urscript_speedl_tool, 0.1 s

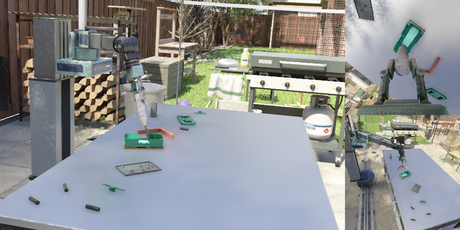R -126 339 1770, 25 95 -17, -59 29 75, 37. Base. Camera 555, 1 23 97, 100 -5 0

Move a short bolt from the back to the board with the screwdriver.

speedl(in_tool([-0.026, -0.082, -0.013, -0.33, 0.16, -0.02]), a=5)
rq_move(254)
set_base([0.000, 0.000, 0.00])
